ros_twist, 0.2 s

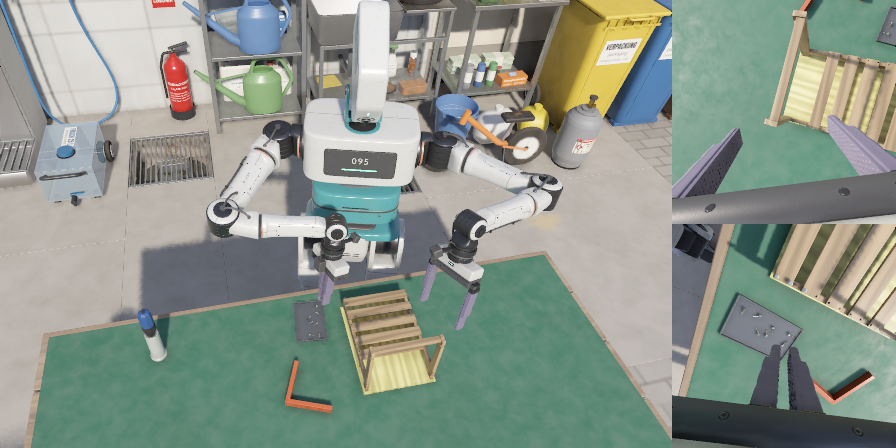R 369 -79 138, 20 -9 -98, 83 55 12, 11. L 489 234 280, 29 -12 -95, -77 -62 -16, 116. Base. Camera 1306 -53 1395, -71 0 -71, -5 100 4

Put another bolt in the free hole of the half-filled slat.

right_twist: {linear: {x: 0.011, y: -0.071, z: -0.184}, angular: {x: -0.80, y: -0.23, z: 0.34}}
right_gripper: {position: 0.011}
left_twist: {linear: {x: 0.000, y: 0.000, z: 0.000}, angular: {x: 0.00, y: 0.00, z: 0.00}}
left_gripper: {position: 0.116}
cmd_vel: {linear: {x: 0.000, y: 0.000}, angular: {z: 0.00}}
